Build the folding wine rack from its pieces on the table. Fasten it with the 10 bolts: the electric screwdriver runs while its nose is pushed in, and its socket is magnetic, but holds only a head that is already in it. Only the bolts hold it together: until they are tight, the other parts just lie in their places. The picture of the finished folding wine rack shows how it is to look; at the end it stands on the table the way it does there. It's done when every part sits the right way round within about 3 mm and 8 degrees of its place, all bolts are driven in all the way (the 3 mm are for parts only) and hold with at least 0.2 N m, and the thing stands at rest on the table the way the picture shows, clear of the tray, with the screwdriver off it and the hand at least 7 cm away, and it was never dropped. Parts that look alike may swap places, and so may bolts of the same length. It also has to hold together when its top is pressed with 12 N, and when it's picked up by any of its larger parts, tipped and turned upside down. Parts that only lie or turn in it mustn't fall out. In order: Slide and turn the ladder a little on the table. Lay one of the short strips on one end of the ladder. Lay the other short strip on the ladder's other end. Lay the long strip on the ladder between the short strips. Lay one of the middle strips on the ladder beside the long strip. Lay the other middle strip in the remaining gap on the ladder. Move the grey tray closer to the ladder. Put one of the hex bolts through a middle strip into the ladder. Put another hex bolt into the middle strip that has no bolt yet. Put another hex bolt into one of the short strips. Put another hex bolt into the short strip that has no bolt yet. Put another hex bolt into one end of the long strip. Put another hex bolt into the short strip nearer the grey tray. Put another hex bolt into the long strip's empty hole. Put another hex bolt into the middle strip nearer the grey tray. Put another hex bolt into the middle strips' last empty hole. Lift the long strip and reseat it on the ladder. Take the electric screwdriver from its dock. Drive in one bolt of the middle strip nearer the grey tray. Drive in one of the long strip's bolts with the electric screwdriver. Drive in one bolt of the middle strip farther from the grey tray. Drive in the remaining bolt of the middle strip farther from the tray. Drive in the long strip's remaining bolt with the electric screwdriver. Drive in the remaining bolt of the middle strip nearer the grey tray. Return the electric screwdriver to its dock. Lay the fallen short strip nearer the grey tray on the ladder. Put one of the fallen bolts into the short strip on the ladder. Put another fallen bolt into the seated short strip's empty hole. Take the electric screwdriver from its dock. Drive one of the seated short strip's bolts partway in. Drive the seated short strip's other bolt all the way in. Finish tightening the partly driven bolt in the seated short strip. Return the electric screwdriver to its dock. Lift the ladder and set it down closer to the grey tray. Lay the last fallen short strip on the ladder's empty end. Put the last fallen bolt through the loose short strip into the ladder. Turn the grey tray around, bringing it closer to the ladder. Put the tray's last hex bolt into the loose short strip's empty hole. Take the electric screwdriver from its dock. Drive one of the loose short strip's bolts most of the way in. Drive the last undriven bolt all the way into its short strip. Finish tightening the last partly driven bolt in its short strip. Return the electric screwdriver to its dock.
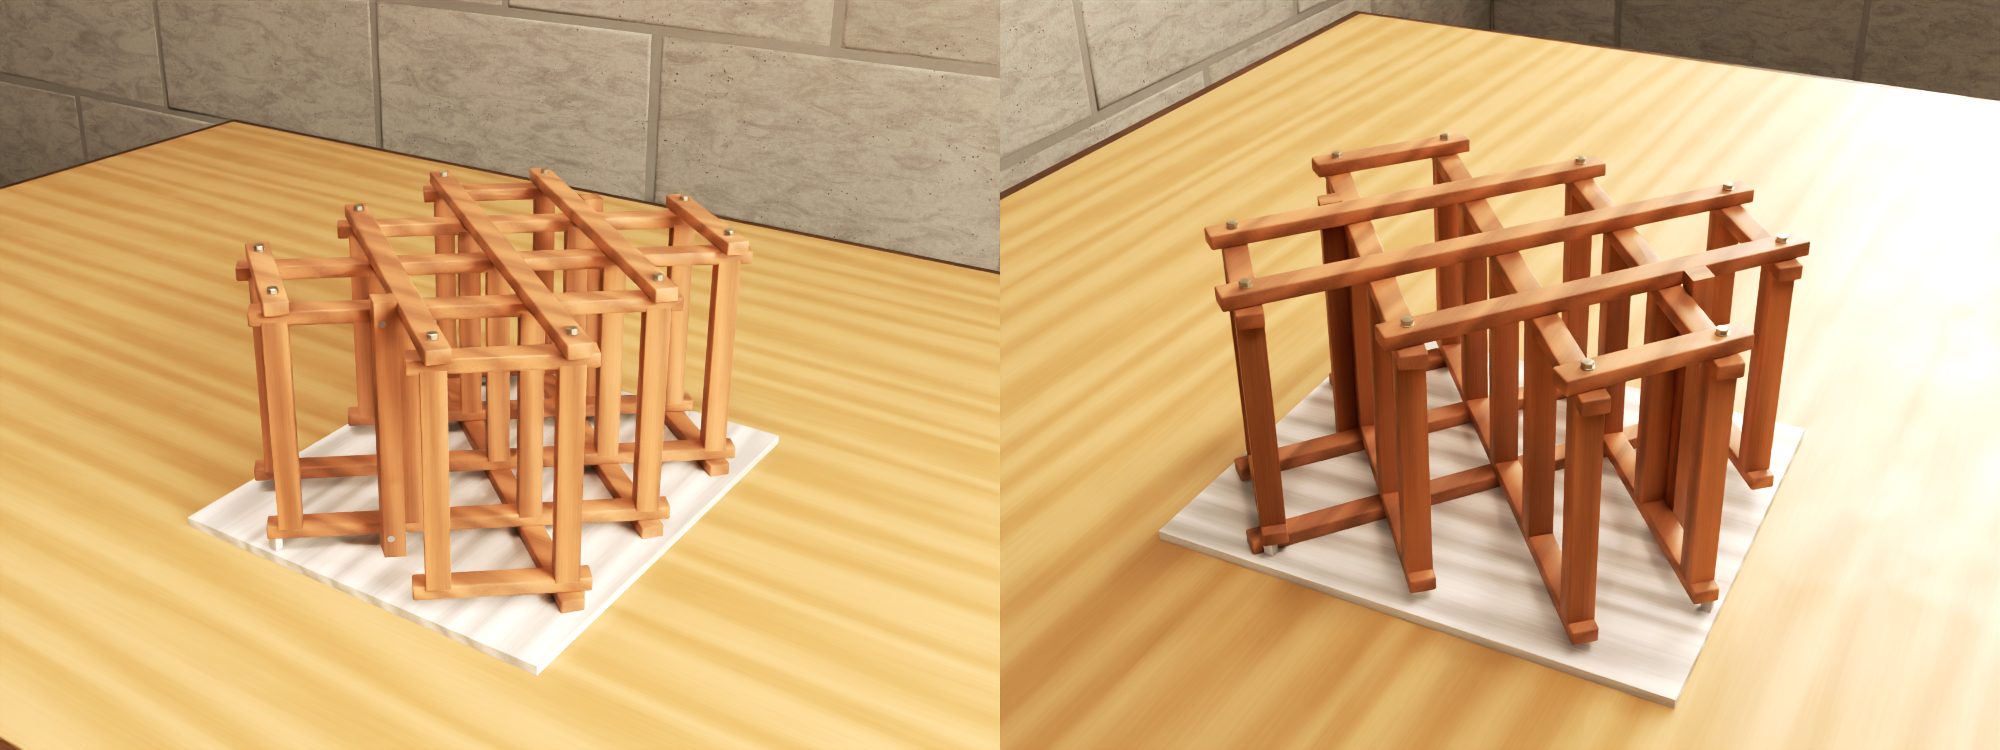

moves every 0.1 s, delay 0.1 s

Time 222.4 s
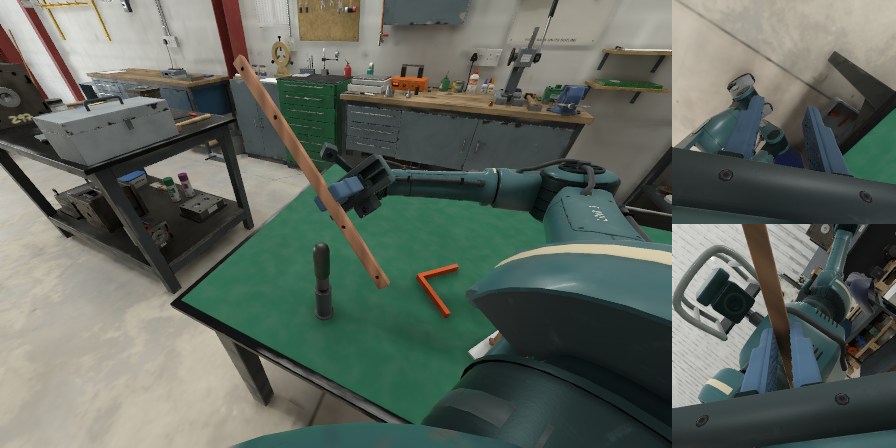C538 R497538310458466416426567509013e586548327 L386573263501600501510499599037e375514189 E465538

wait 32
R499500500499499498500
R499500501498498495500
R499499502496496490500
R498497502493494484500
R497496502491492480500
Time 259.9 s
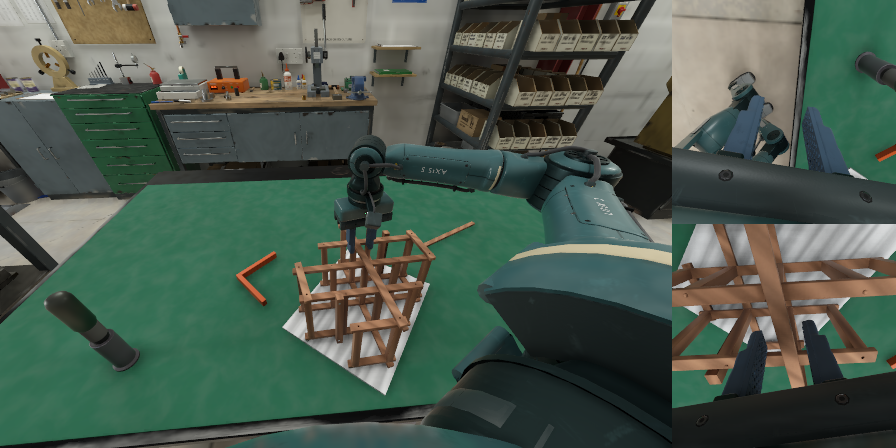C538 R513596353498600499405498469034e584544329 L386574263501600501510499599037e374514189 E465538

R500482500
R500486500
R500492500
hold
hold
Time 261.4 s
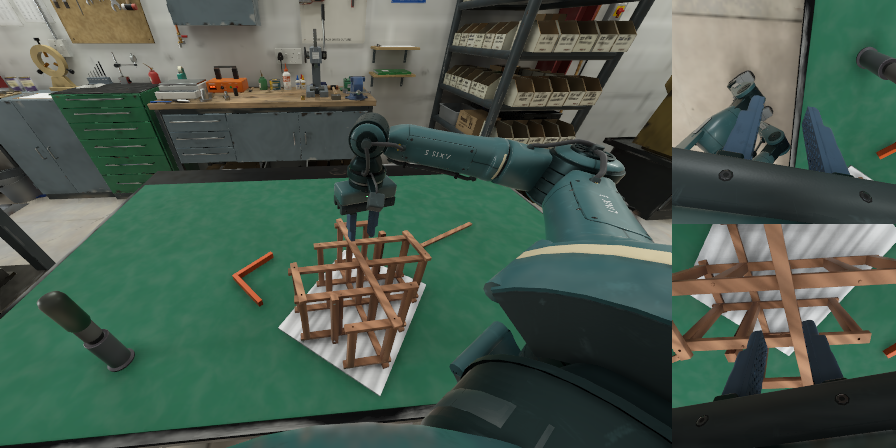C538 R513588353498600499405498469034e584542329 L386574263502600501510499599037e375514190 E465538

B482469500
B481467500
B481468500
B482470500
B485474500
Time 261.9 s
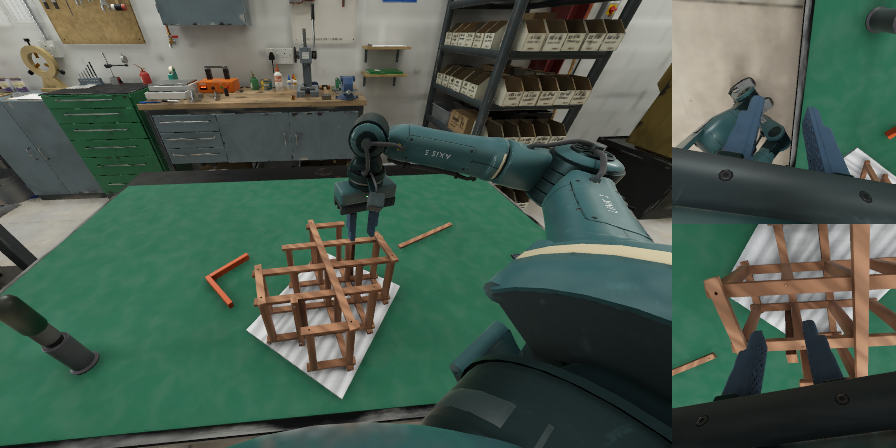C538 R513588353498600499405498469034e581542329 L386574263501600501510499599037e372514189 E465538

B489480500
B493488500
hold
hold
hold
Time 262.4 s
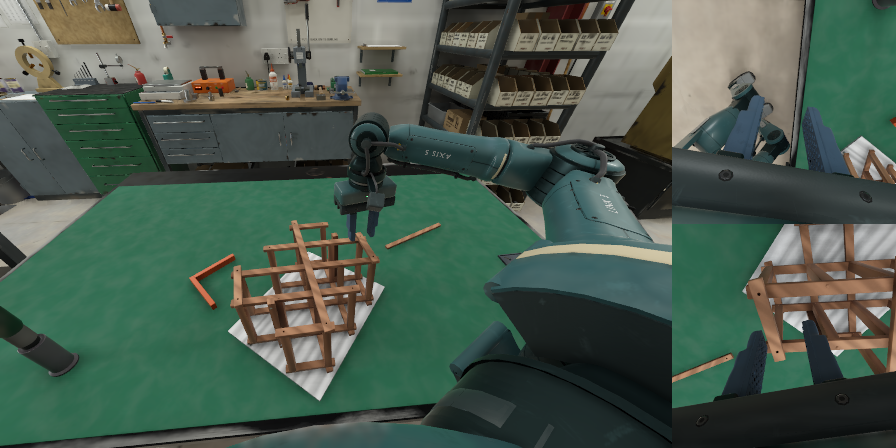C538 R513588353498600499405498469034e583542329 L386574263501600501510499599037e374514190 E465538

hold
hold
hold
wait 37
R500500500500500500516
R502500503500502500500
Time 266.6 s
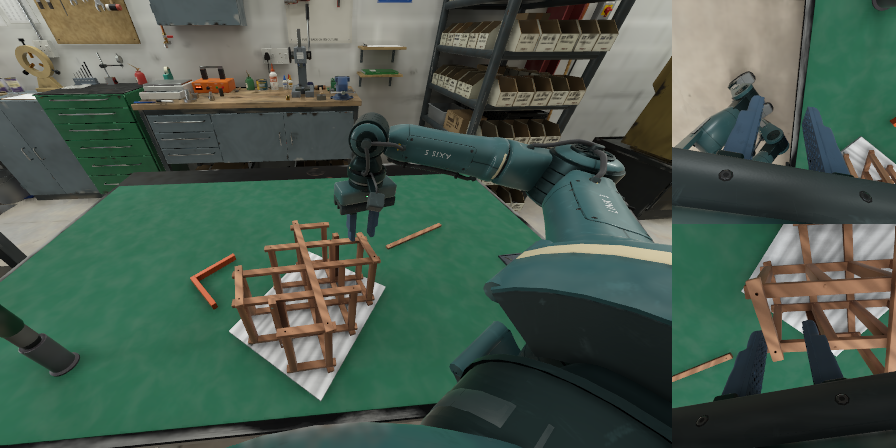C538 R513588353498600499405498469034e583542329 L386574263501600501510499599037e374514189 E465538

R504500507501504499500
R510501516502510497500
R517501527503516495500
R524501536504522495500
R528501542506526494500
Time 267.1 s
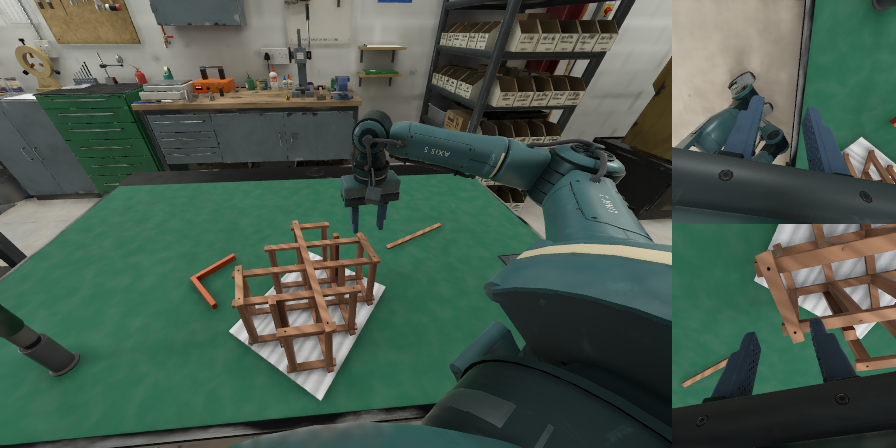C538 R519588361503600502401504487050e584542329 L386574263501600501510499599037e374514189 E465538

R530502543507527494500
R528505543508527494500
R526512540509527495500
R524521536510527495500
R522530532510527495500
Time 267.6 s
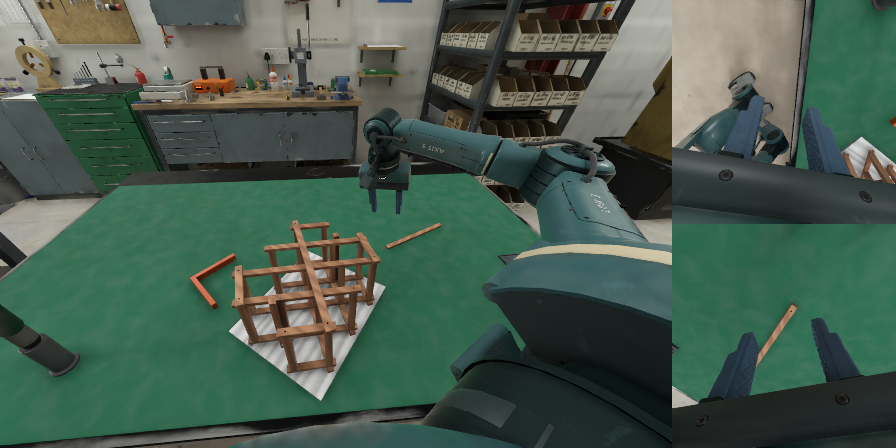C538 R534592383517598511408512537050e582542330 L386574263501600501510499599037e374514189 E465538

R519536529511527496500
R518539528513527496500
R517540527514527496500
R515540523513524497500
R511539517511519499500e487511504
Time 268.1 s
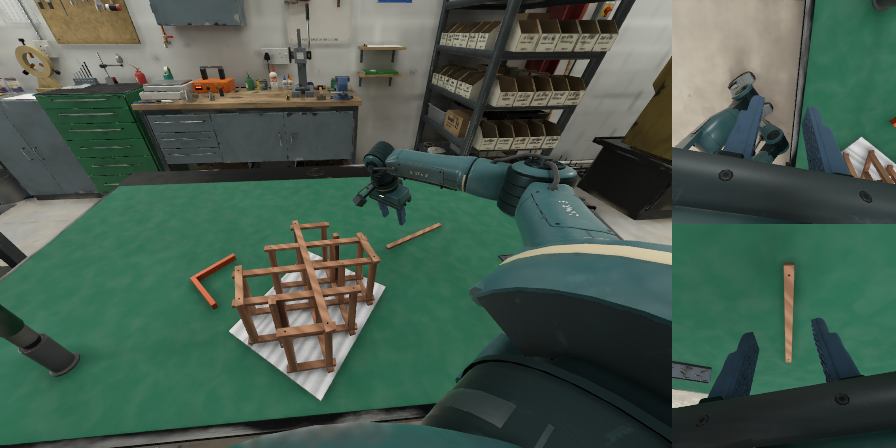C538 R543609396531594518435507575050e576548333 L386574263501600501510499599037e374514189 E465538

R506535509508512499500
R500529500
R498522496
R498513496
R498506498500500501500
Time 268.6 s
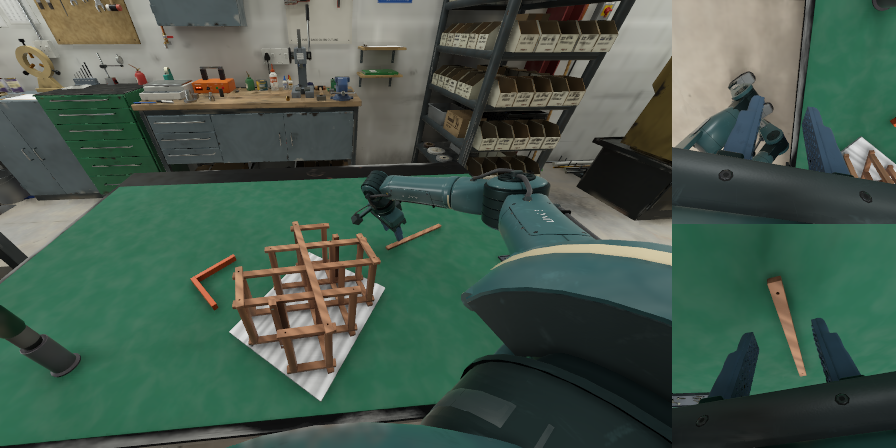C538 R546627399536591522450499587050e571555334 L386575263501600501510499599037e374515190 E465538

R499503499
hold
hold
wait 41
R501500500500500500486
R504501502
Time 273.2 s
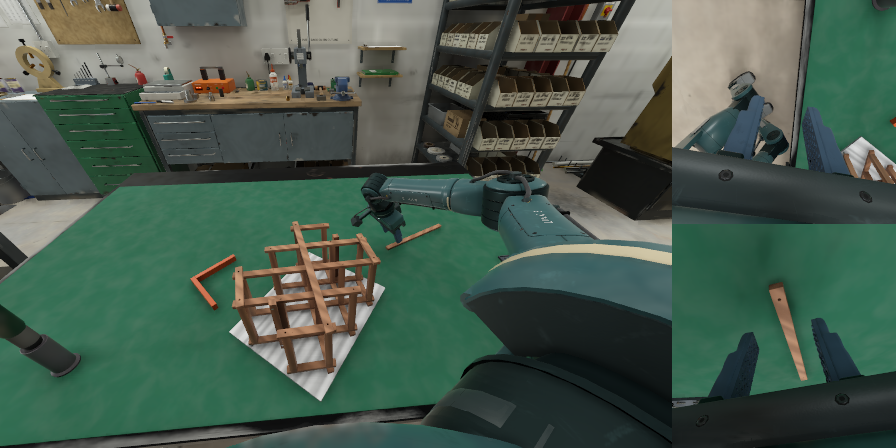C538 R546628399536591522450499587050e571555334 L386575263501600501510499599037e374515190 E465538

R509502505
R517504509
R523505513
R528507516
R530508517
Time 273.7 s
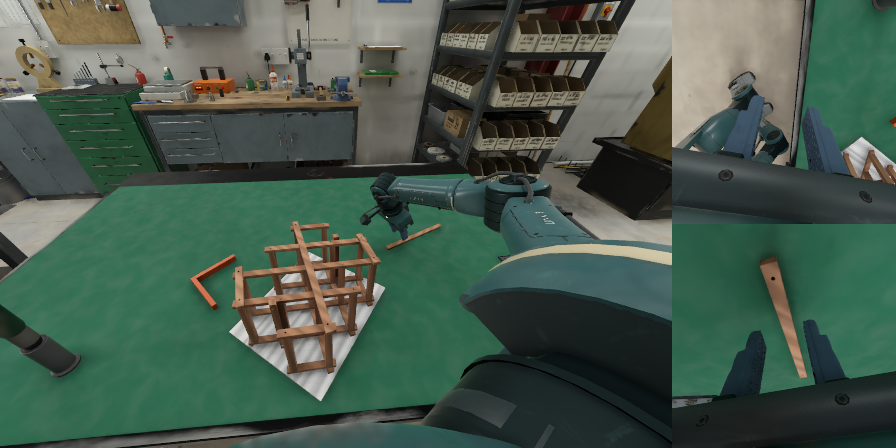C538 R553629402536591521450499587036e572556333 L386575263501600501510499599037e374515190 E465538

R529507517
R526507516
R521510513
R514512508
R507513504
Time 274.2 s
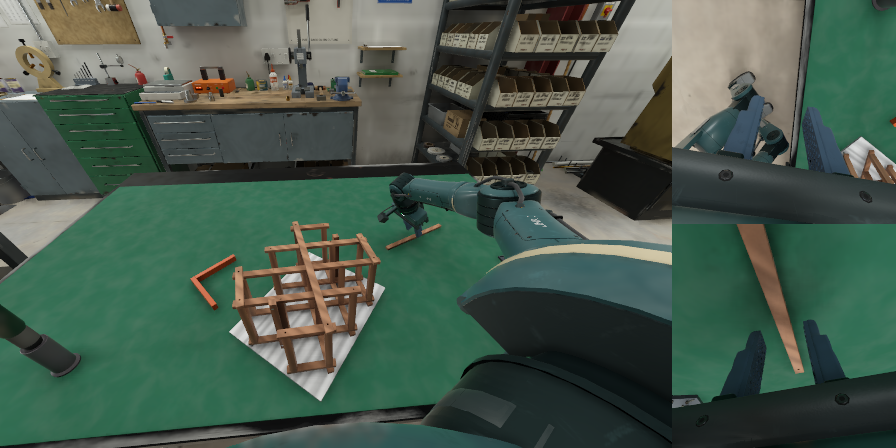C538 R568635411536591521450499587036e570558334 L386575263501600501510499599037e374515190 E465538

R503512502
R500509500
R500505500
R501502500
hold
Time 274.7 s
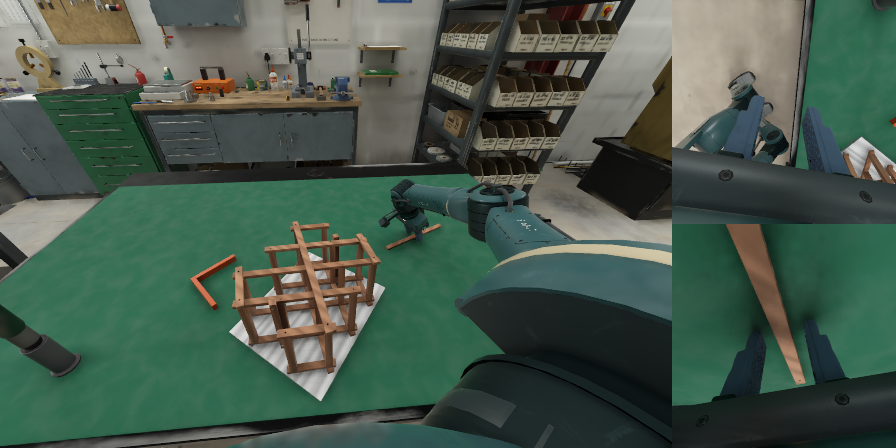C538 R569639411536591522450499587036e567561334 L386575263501600501510499599037e374515190 E465538

hold
hold
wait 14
R500500500500500500464
hold
hold
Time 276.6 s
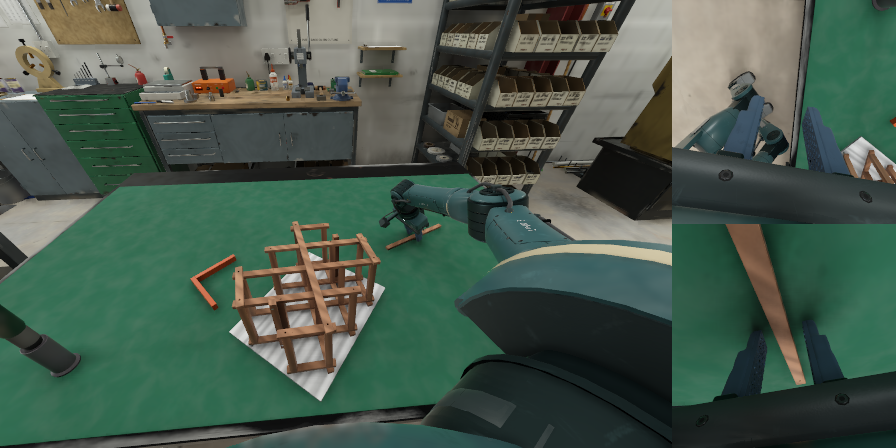C538 R569639411536591522450499587030e567561334 L386575263501600501510499599037e374515190 E465538

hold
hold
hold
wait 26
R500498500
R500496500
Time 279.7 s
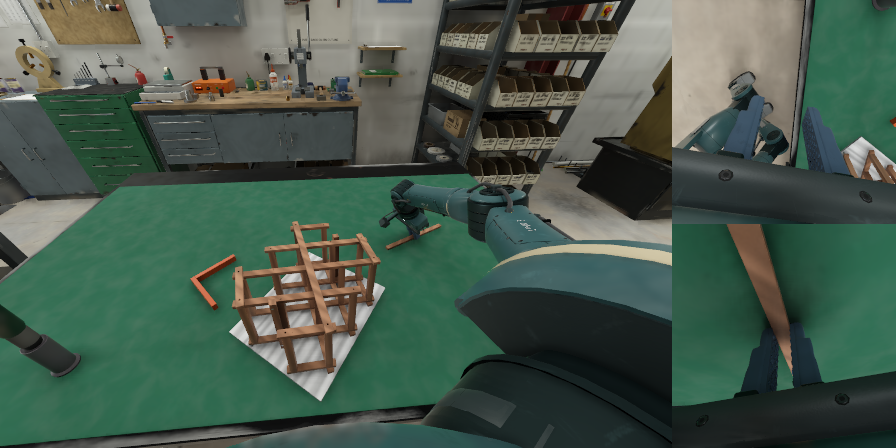C538 R569639411536591522450499587013e567561334 L386575263501600501510499599037e374515190 E465538

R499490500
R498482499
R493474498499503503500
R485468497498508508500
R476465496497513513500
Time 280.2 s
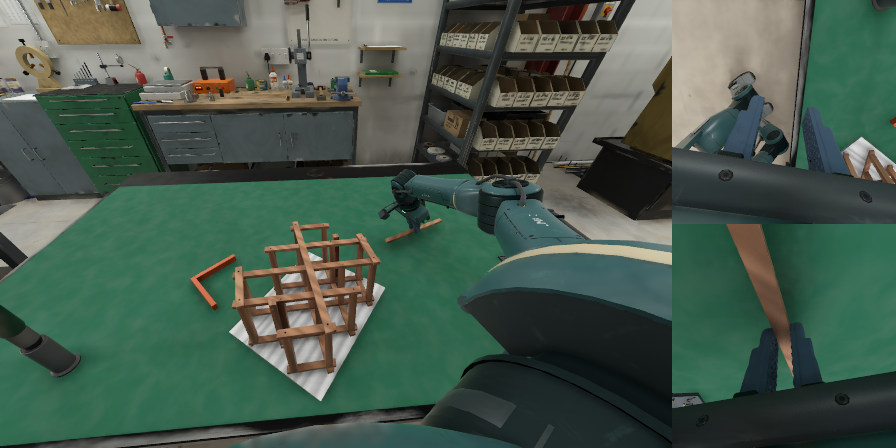C538 R567630411534592520453498588014e570558334 L386575263501600501510499599037e374515190 E465538

R469464494496516515500
R464464491494518516500
R461467487492519516500
R460469484490519516500
R459470481489519515500
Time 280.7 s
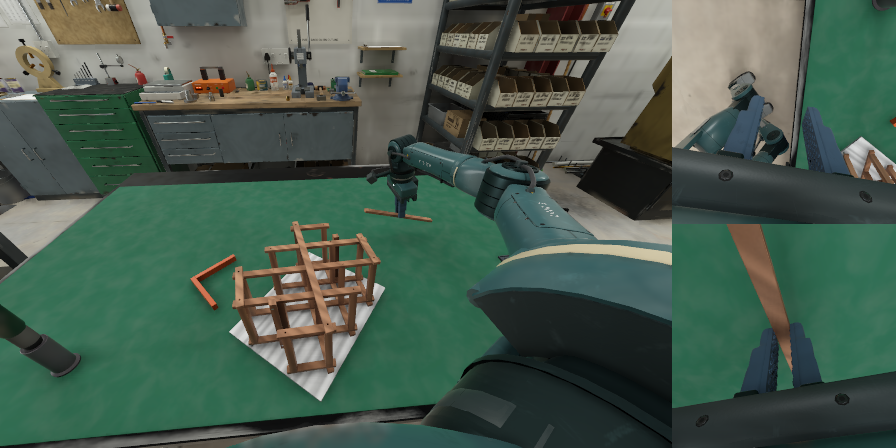C538 R551614407513599506480497598013e569551336 L386575263501600501510499599037e374515190 E465538

R460469479488520514500
R462470478487519512500
R462470476485518511500
R462470474484518511500
R464469473482518510500
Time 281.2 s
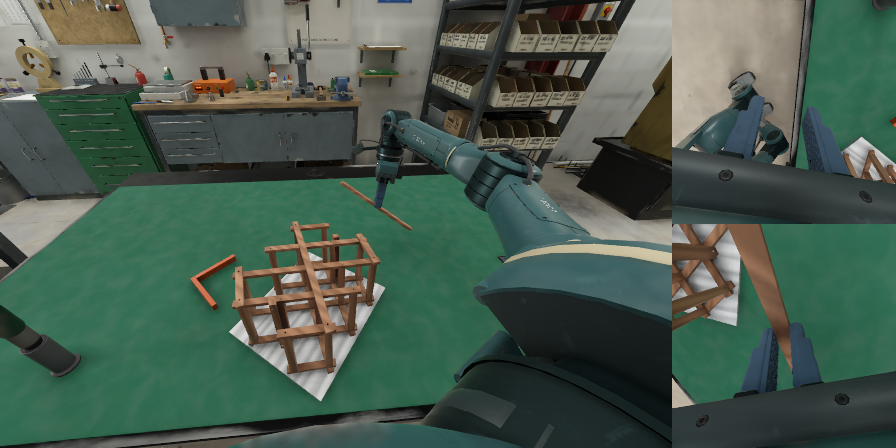C538 R527596394484597481516521596013e565548337 L386575263501600501510499599037e374515190 E465538

R465469472481516508500
R466468471480515507500
R467467469479515506500
R469466469478515505500
R471467468477513504500
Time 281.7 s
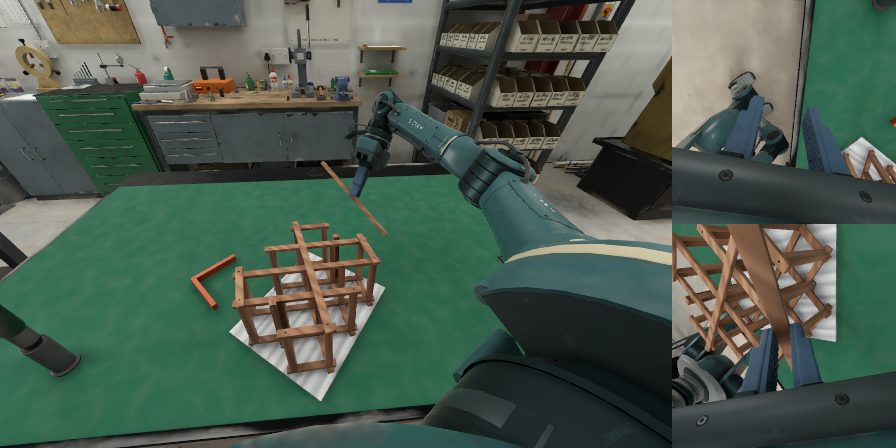C538 R511580380464584459536552577013e563547338 L386575263501600501510499599037e374515190 E465538

R473466467476512503500
R475466466474511501500e503500500
R477465466473510500500 Le500502500
R480464467473509499500e504504499
R482464467472507499500
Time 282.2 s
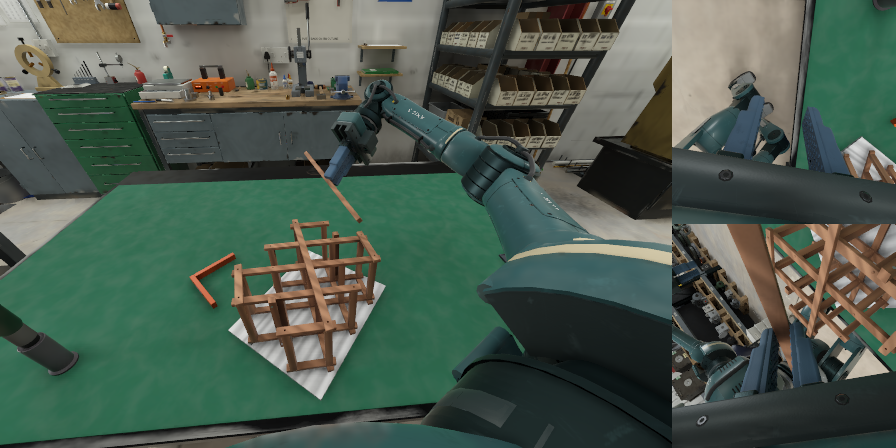C538 R495558361449556434547582533013e563546338 L386574263501600501510499599037e374515189 E465538

R485468468471505498500
R487467469472503497500
R489470470472502495500
R492472471472500495500
R495474472471499494500
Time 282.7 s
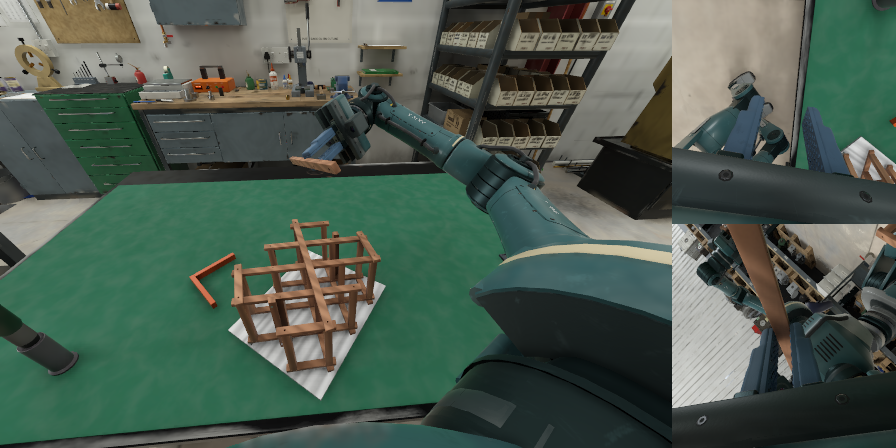C538 R487539345446520418553584486013e566549337 L386573263501600501510499599037e374514189 E465538

R497476473472497494500
R498477474472495494500
R499480476473493493500
R501484478474492493500
R504487480474490493500
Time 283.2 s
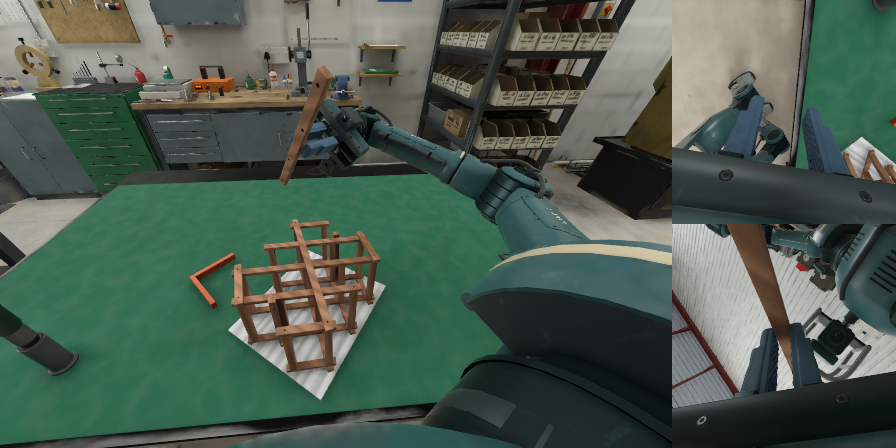C538 R486528333453486413563564455013e570553335 L386573263501600501510499599037e374514189 E465538

R505490481475489493500e508506495
R506495481476488493500
R506502481476487494500
R507508483477486494500
R507512485480486495500
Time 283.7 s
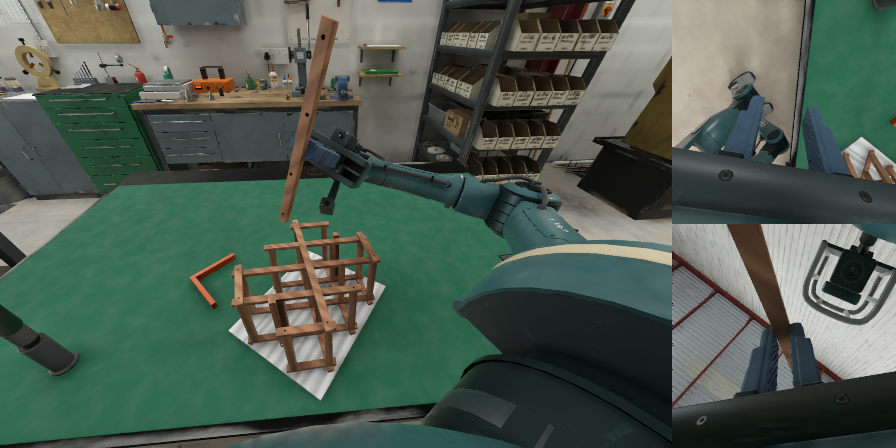C538 R488526322468448421581528449013e574558332 L386574263501600501510499599037e374514189 E465538

R506513488485489496500
R504510491491493498500
R502505495496496499500
hold
hold
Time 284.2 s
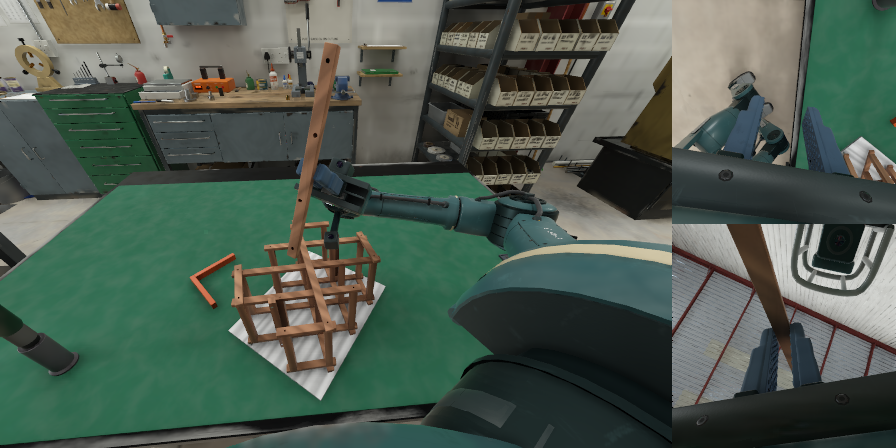C538 R490530317476434429589514457013e575563330 L386574263501600501510499599037e374514189 E465538

hold
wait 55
R499500500500501500500
R496500500501503501500
R492501501504508502500
R485501503507515504500
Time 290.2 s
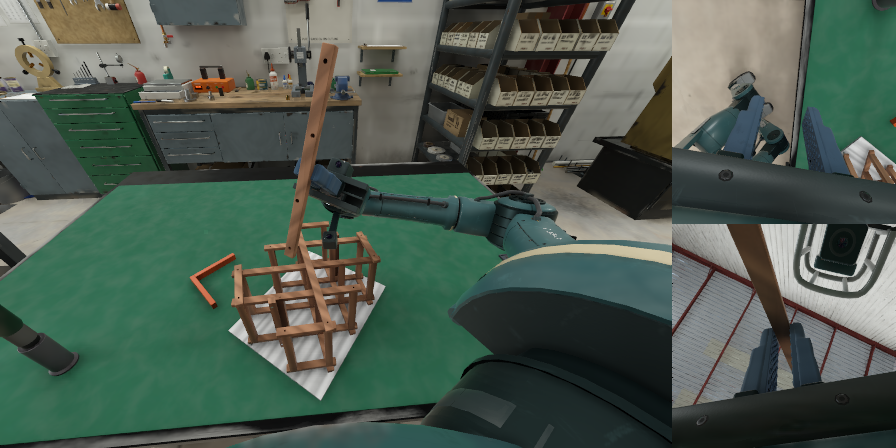C538 R489530318474435428588516454013e575563330 L386574263501600501510499599037e374514189 E465538

R480501504510520506500
R477501505513522507500
R477502506515523507500
R478502507516523507500
R480503508517523508500
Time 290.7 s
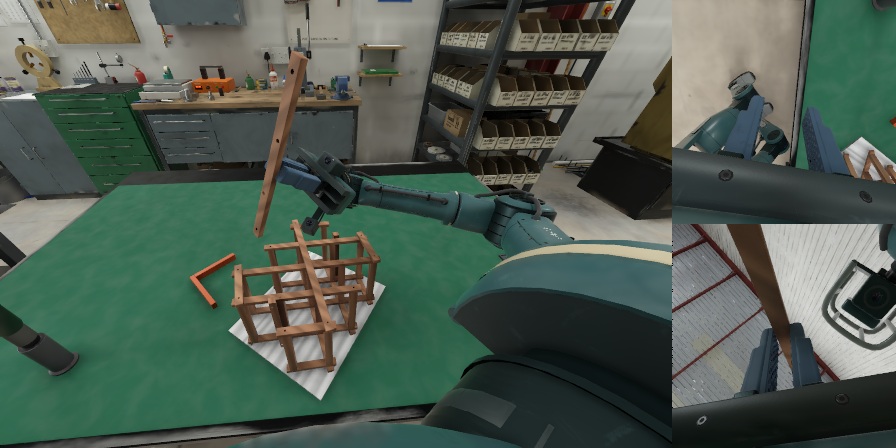C538 R479531320454447429563537432013e574563330 L386574263501600501510499599037e374514189 E465538

R481503509518522509500
R484503509518520509500e500495501
R485501509519519509500
R487501509520518509500
R489501508521516510500
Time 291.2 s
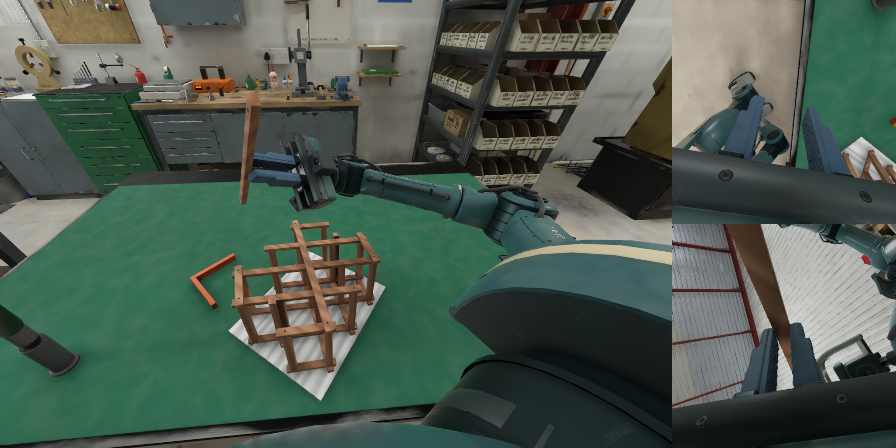C538 R470532324435462434527569433013e574562331 L386574263501600501510499599037e374515189 E465538

R491501508522515511500
R492500508522514511500
R494499507523513511500
R496498505523511512500
R498499504524509512500
